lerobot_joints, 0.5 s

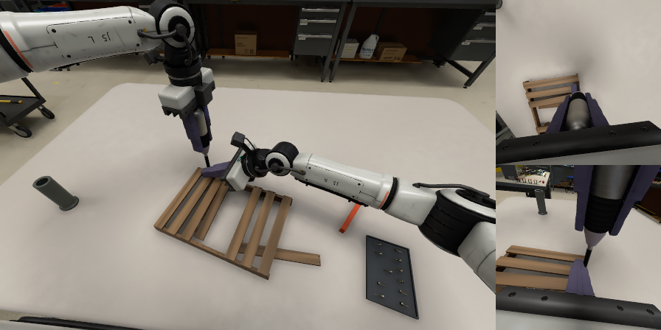R joints 62 14 -83 81 -103 30 -16, 517 173 47, 23 80 -56, 96 -27 0, 0. L joints 102 33 -99 83 -79 87 124, 529 169 160, 2 -2 -100, 96 -28 2, 36. Torso joints 301. Base. Head 6 48. Camera 148 7 508, 67 8 -74, 11 -99 0
{"right_j1.pos": 62.2, "right_j2.pos": 14.1, "right_j3.pos": -83.2, "right_j4.pos": 80.7, "right_j5.pos": -103.0, "right_j6.pos": 30.1, "right_j7.pos": -16.4, "right_grip.pos": 0, "left_j1.pos": 102.5, "left_j2.pos": 32.7, "left_j3.pos": -99.3, "left_j4.pos": 83.3, "left_j5.pos": -79.1, "left_j6.pos": 87.3, "left_j7.pos": 123.6, "left_grip.pos": 28, "t1.pos": 300.7, "forward.pos": 0.0, "left.pos": 0.0, "turn_left.pos": 0.0, "pan.pos": 6.4, "tilt.pos": 48.0}

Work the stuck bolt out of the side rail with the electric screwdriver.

{"right_j1.pos": 62.1, "right_j2.pos": 13.3, "right_j3.pos": -84.7, "right_j4.pos": 78.1, "right_j5.pos": -104.4, "right_j6.pos": 31.9, "right_j7.pos": -15.3, "right_grip.pos": 0, "left_j1.pos": 103.3, "left_j2.pos": 35.8, "left_j3.pos": -99.5, "left_j4.pos": 89.7, "left_j5.pos": -82.0, "left_j6.pos": 84.4, "left_j7.pos": 126.6, "left_grip.pos": 0, "t1.pos": 299.6, "forward.pos": 0.0, "left.pos": -0.1, "turn_left.pos": 0.0, "pan.pos": 6.4, "tilt.pos": 48.0}
